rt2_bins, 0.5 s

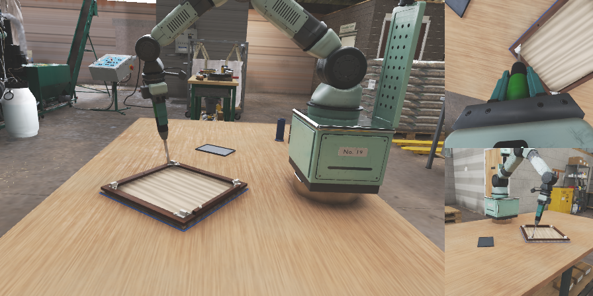R 531 -106 187, -14 -14 -98, -40 92 -8, 35. Camera 373 879 396, -4 -96 -29, -100 3 5

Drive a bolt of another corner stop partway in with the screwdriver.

0 117 116 129 142 110 91 187
